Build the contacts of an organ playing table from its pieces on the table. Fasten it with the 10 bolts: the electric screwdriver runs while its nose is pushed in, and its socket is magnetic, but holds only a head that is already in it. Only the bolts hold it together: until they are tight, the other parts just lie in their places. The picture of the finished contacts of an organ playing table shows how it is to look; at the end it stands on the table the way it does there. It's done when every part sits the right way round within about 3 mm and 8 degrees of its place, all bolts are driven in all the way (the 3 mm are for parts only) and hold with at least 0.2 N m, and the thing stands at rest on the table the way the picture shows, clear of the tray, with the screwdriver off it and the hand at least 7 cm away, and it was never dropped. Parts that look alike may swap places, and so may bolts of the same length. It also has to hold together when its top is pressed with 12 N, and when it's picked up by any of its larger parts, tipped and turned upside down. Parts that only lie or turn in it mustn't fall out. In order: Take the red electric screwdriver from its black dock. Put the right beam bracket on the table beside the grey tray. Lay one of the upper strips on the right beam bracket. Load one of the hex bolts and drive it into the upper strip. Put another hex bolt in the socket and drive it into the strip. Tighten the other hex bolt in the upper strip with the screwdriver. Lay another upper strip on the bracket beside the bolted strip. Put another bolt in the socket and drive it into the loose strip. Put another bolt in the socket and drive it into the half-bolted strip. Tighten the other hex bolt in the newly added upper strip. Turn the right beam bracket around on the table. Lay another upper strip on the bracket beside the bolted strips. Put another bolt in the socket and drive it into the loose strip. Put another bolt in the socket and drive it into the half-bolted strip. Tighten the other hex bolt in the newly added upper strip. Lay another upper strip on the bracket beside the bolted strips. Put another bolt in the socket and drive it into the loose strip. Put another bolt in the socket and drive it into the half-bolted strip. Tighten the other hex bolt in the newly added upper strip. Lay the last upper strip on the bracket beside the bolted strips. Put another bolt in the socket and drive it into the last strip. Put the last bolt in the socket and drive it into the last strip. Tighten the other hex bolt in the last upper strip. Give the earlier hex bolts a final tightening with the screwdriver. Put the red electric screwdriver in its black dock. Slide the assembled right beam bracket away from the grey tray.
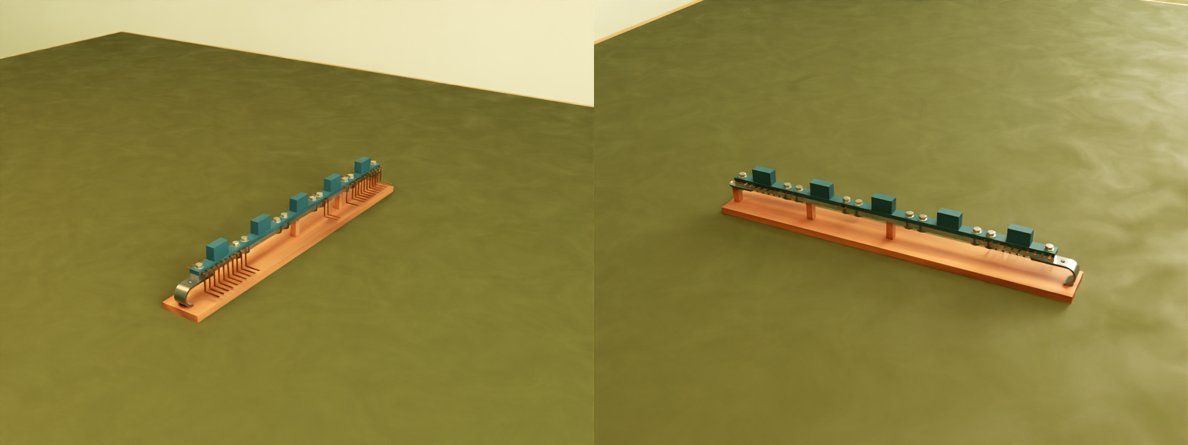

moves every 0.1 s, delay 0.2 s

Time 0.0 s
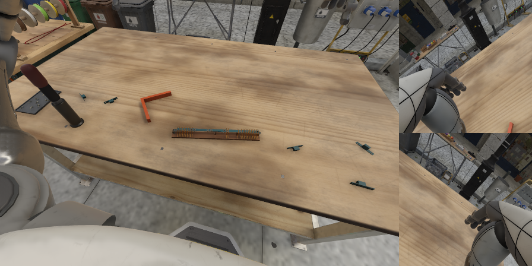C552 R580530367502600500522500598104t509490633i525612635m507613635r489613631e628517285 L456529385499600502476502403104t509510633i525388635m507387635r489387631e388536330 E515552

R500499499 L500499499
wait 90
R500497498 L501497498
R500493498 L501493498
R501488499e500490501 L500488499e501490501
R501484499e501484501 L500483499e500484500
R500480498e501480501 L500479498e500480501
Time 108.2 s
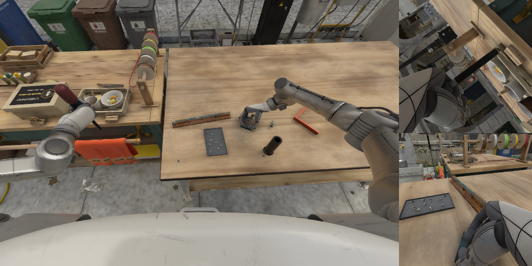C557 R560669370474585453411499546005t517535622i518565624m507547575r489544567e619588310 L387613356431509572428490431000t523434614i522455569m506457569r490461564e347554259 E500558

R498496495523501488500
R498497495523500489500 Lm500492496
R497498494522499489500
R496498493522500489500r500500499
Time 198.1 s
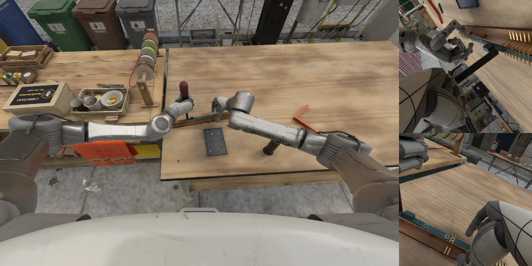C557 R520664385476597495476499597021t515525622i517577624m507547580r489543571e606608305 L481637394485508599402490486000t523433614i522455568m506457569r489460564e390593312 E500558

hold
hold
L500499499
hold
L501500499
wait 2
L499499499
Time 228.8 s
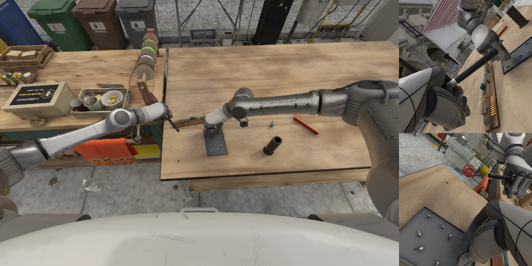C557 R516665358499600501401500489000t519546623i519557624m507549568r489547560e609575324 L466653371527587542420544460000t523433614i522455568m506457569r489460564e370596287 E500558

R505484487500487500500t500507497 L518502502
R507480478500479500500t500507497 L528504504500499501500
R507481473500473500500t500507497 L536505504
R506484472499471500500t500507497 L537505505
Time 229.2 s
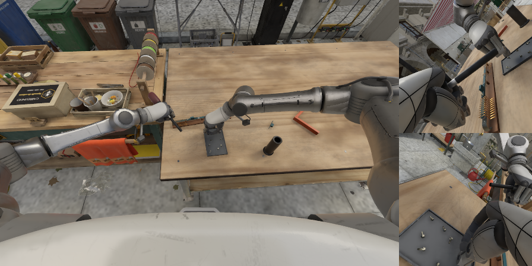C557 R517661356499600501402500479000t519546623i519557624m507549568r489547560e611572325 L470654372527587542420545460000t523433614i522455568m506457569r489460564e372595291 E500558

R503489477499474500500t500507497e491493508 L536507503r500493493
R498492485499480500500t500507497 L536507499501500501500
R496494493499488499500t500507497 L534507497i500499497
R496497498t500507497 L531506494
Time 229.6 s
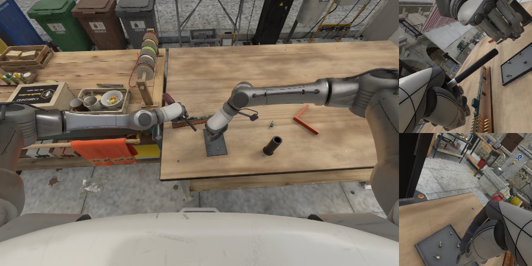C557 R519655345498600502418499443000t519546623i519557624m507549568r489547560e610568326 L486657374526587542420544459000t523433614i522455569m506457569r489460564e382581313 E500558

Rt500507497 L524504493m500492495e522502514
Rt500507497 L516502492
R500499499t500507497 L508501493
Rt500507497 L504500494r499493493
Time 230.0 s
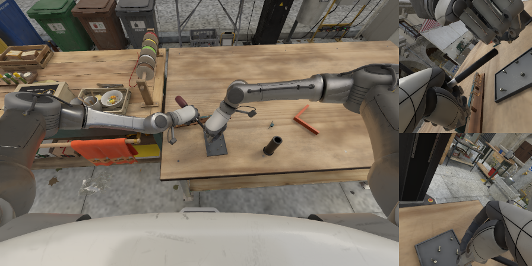C557 R518653344499600501425500434000t519546623i519557624m507549568r489547560e607567328 L499660373526586543420544459000t523433614i522455569m506457569r490460564e393582321 E500558

Rt500507497 Li500499496
Rt500507497
Rt500507497
Rt500507497 Lm500492496
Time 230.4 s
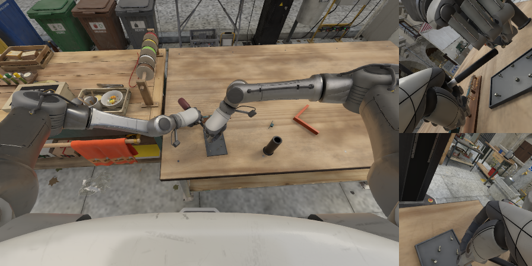C557 R517653344499600501425499434000t519546623i519557624m507549568r489547560e607567328 L501661371526586543420544459000t523433614i522455568m506457569r489460564e395583322 E500558

Rt500507497
Rt500507497
Rt500507497
Rt500507497
Rt500507497
Rt500507497
Rt500507497
Rt500507497 Li500499497
Rt500507497
Rt500507497
Rt499507497
Rt499507497
Rt499507497
Rt499507497
Rt499507497
Rt499507497
Rt499507497
Rt499507497
Rt499507497 Lm499492496
R500499500500502501500t499507497
R499498502500508503500t499507497
R499497503500513504500t499507497
R498497503498514503500t499507496 Lm500492496
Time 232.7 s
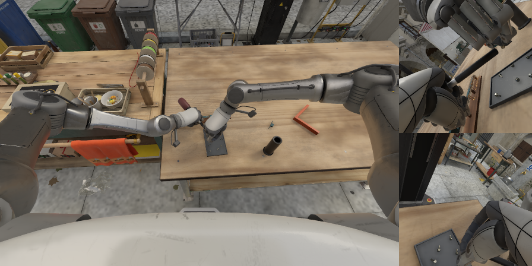C557 R517653344498600500423499436000t519546623i519557624m507549568r489547560e607567328 L501661371526586543420544459000t523433614i522455568m505457569r489460564e395583322 E500558

R497498502497511501500t499507496
R498499502t499507497
R498499501500502500500t499507497
R498499500t499507497
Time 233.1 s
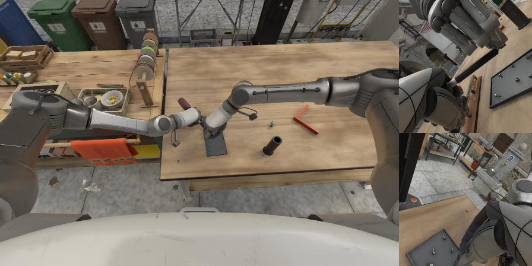C557 R516653346495600498413495451000t519545623i520557623m507549567r489547560e610568326 L501661371526586543420544459000t523433614i522455568m506457569r489460564e394583322 E500558

Rt499507497
R499498499t499507497
Rt499507497
R498498499t499507497
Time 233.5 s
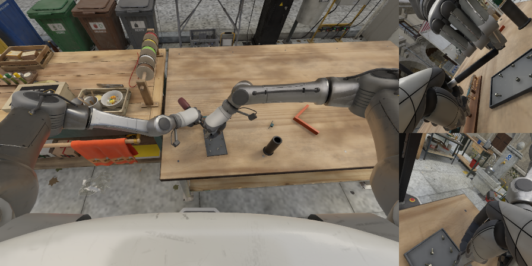C557 R516653346495600498412495452000t519545623i520557623m507549567r489547560e610568326 L501661371526586543420544459000t523433614i522455568m506457569r489460564e395583322 E500558

R498499499t499507497
R499499499501499500500t499507497
R499498498501496500500t499507497
R500498498503491500500t499507497 Lm501492496
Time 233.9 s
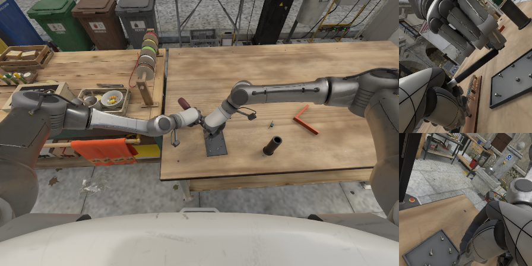C557 R515652346495600499413495452000t519546623i519557624m507549567r489547560e610568326 L501661371526586543420544459000t523433614i522455568m506457569r489460564e394583322 E500558

R500499499504488499500t499507497
R500500500505486499500t499507497
R500500500505487499500t499507497e489497507 Li499499497
R500499500503492499500t499507497
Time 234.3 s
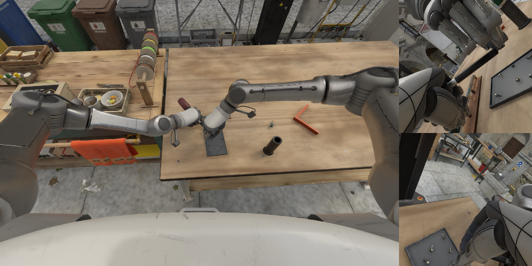C557 R515652346495600502420498440000t519546623i519557624m507549567r489547560e608568327 L501661371526586543420544459000t523433614i522455568m506457569r489460564e394583322 E500558

R499498501t499507497
R498498501499501500500t499507497 Lm499492496
R497498502499503501500t499507497
R497498502t499507497
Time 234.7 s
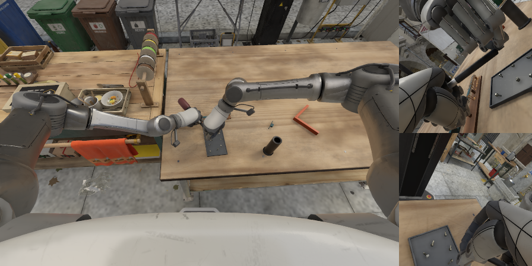C557 R515652347496600505426500432000t519546623i519557624m507549567r489547560e606567329 L501662371526586543420544459000t523433614i522455568m506457569r489460564e395583322 E500558

R497497502t499507497
R497497502t499507497 Li500499497
R497498502t499507497 L501499497501499501500
R497498502t499507497
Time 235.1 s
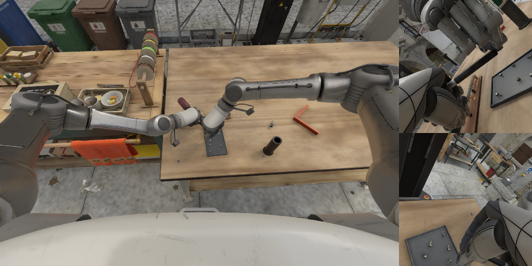C557 R514652347495600504425499434000t519546623i519557624m507549567r489547560e606568328 L501662372526586543420544459000t523433614i522455568m506457569r489460564e394583322 E500558

R498497502t498505498i501495498 Lm500492495
R498498502t498505498m500500501r500499501
Rm500500502
Rt501506497i501494497
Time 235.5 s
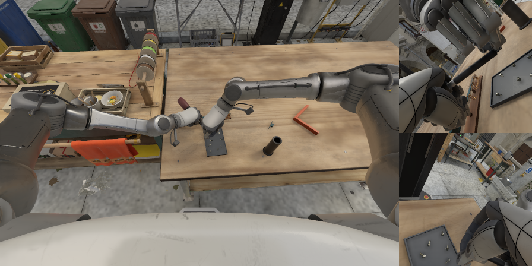C557 R514652348495600504425499434000t519546622i520557624m507549567r489547560e605568329 L501661372526586543421545459000t523433614i522455568m506457569r489460564e394583321 E500558

R499499500t501507497m500500501
R500499498t501507497m500500499r500501499
R502499497t501506497
R504500495t501507497 Li501498497
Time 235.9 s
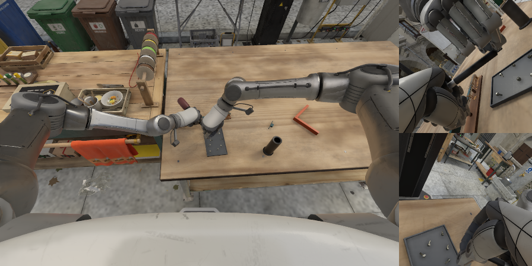C557 R514652347495600504425499434000t519546623i520556624m507548569r489546561e605568329 L501662372526587543421544459000t523433614i522455568m506457569r489460564e394583321 E500558

R504501494t501506497m500500501r500500501 Lr499492494
R505501494t501507497
R505501493t501507497m499500500
R505501493t501506498i501495498m500500501 Lm500492496
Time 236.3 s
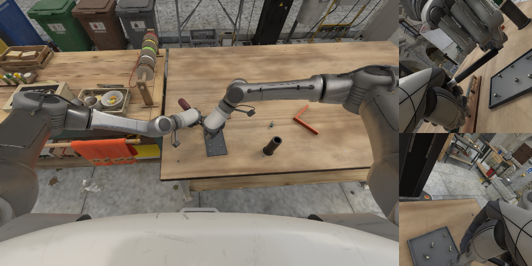C557 R515653346495600505425499434000t519546623i520556624m507548569r489547561e607568328 L501662371526586543420544459000t523433613i523455568m506457569r489460564e395583322 E500558

R504500494r500499501 Li499499497
R503496495m500500502
R502491497499500499500r500499501
R499487498498500498500
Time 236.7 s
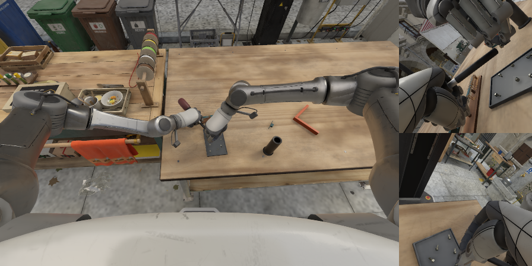C557 R517653344495600505425499434000t519547623i520556624m507548570r489546562e609568327 L501662371525586544420544459000t523433613i522455568m506457569r489460564e395583322 E500558

R497485497498500498500r500500501 L500498499
R496485497498500498500 Lr500493493
R497489498498500498500
R499494498
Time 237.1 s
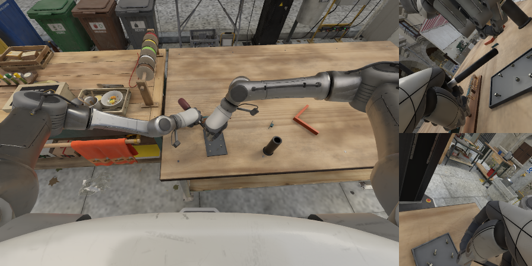C557 R517648343497600502425499434000t519547623i520557624m507548570r489545563e609565327 L501662371525586544420544459000t523433613i522455568m506457569r489460564e395583322 E500558

R500498499
hold
hold
hold
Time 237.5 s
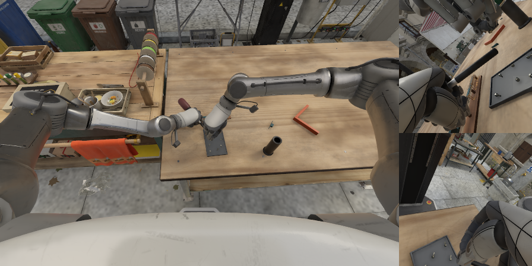C557 R516646343499600501425499434000t519547623i520557624m507548570r489546563e608564328 L501662371525586544420544459000t523433613i522455568m506457569r490460564e395583322 E500558

hold
hold
Li500500497
Lr499493492
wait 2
Lr499493493
hold
R501501499
R502504499e497500502
R503508499
R504512499
R502513500
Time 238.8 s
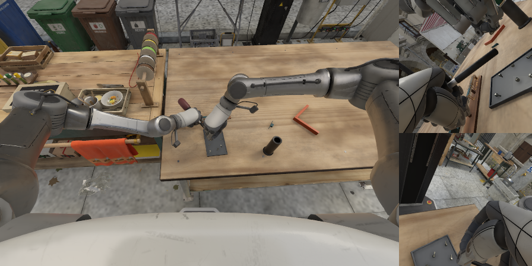C557 R517647343499600501425499434000t519547623i520557624m507548570r489546563e608564328 L501662371525586544420544459000t523433613i522455568m506457569r489460564e395583322 E500558

R500511501
R500508500
R499505500
hold
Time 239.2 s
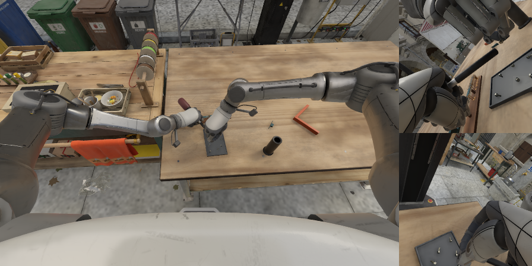C557 R518652343499600501425499434000t519547623i520557624m507548570r489546563e607566328 L501661371525586544420544459000t523433613i522455568m506457569r489460564e395583322 E500558

hold
hold
Rt501505497
Lr499492494
hold
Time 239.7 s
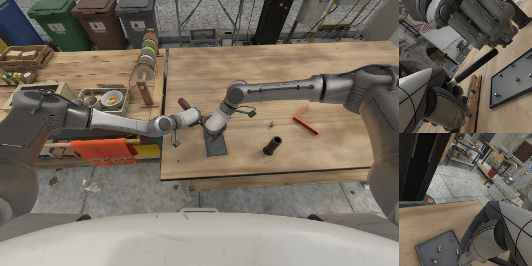C557 R517653344499600501425499434000t519547623i520557624m507548570r489546563e607568328 L501661371525586544420544459000t523433613i522455568m506457569r489460564e395583322 E500558

hold
hold
hold
hold
hold
hold
Li499499496r500493493
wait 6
Lr499493493
Li500499497
hold
R500499500500502501500
R500498502500508503500
R499497504499513503500
